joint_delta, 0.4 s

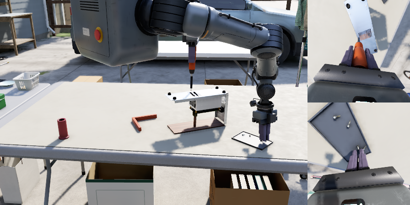R joints 75 23 -116 59 -62 -1 -129, 545 -265 29, -3 -12 -99, 98 -18 -1, 8. L joints 128 15 -130 111 -51 25 -48, 441 85 326, -1 0 -100, -76 -65 1, 35. Torso joints 484. Base. Camera -522 -924 642, 55 75 -36, 80 -60 -2

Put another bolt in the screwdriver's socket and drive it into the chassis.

R500500500500500500500501 L495497498495502495498490 B500500500
